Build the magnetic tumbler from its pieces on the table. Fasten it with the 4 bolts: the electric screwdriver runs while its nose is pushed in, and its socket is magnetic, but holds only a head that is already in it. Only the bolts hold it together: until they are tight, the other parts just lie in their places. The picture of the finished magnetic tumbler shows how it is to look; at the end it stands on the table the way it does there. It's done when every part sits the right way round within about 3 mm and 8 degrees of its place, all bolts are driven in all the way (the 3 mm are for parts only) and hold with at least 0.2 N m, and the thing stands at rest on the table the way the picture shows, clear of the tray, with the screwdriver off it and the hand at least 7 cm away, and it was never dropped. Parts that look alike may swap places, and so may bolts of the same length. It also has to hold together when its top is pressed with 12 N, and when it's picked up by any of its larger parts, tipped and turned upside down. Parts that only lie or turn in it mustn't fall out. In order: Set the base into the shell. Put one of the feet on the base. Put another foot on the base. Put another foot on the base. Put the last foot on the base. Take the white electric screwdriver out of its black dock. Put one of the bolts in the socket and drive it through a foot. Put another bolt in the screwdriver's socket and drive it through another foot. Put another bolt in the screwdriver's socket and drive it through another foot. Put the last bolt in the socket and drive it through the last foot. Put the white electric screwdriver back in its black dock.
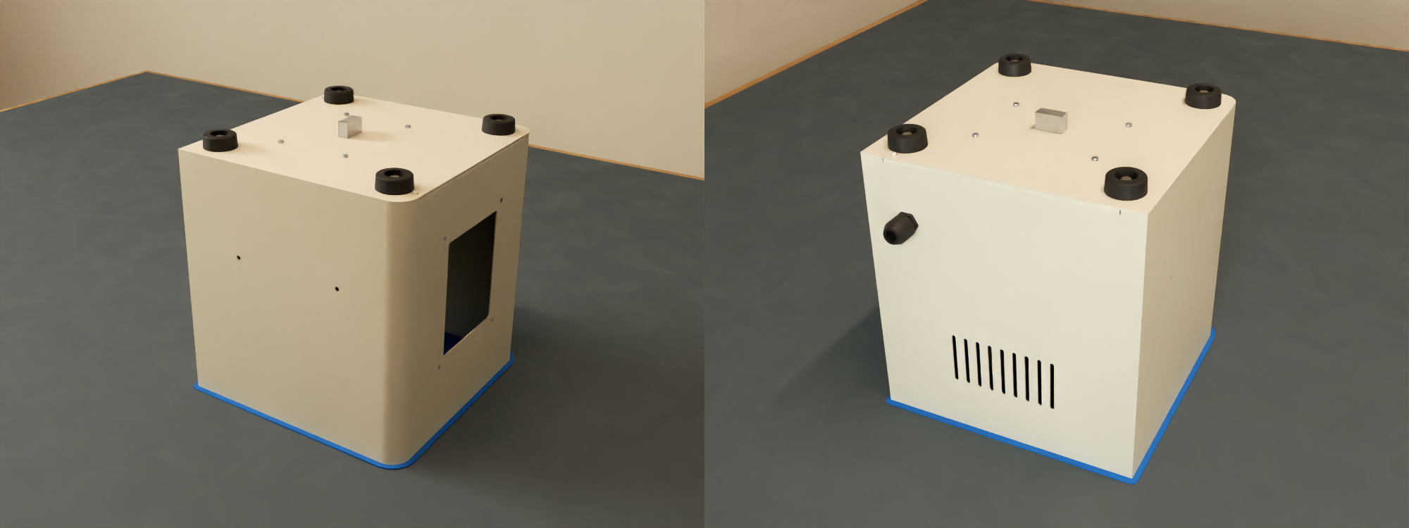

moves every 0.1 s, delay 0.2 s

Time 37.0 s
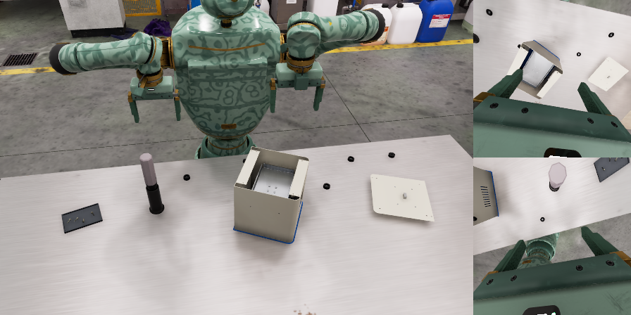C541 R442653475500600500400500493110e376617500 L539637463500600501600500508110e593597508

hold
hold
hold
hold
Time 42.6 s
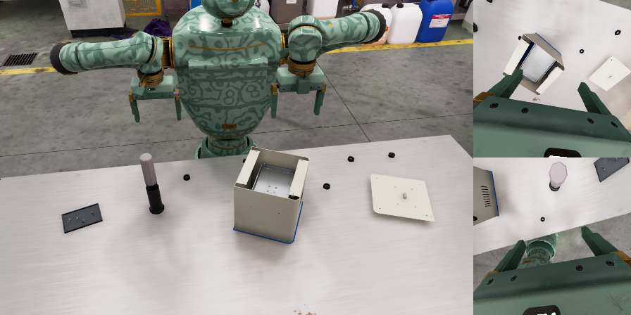C541 R442653475500600500400500493110e377617501 L539640458499600495599502515110e593597508

L501509475488493502500e502500501
L501508472486493503500e502500501
L501507469484493503500e502502501
L501506466482495503500e503503501
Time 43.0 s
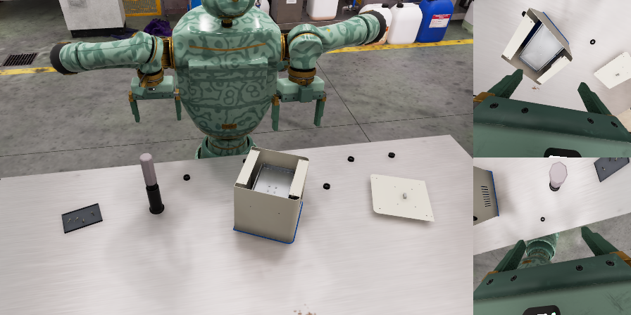C541 R442653475500600500400500493110e377617501 L539644449498598480597507525110e594598508

L500504464480497503500e503502501
L499501464479499504500e503502501
L498499465479502504500e504503501
L495498466478505504500e504503501
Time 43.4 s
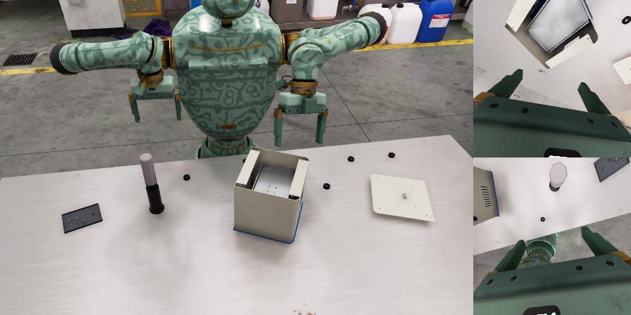C541 R442653475500600500400500493110e377617501 L539647434496590456594518529110e594599508

L491496469477509504500e504502501
L487494474477512503500e504503501
L483493482479516503500e504503501
L478491488480519503500e505504502
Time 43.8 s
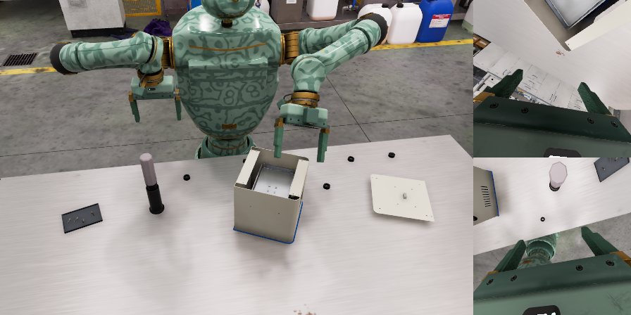C541 R442653475500600500400500493110e377617501 L537646419487571431594531515110e595600508

L476477493479520506500e507502505
L477460498479520510500e510502508
L478448506479522512500e512501510
L480448515481524510500
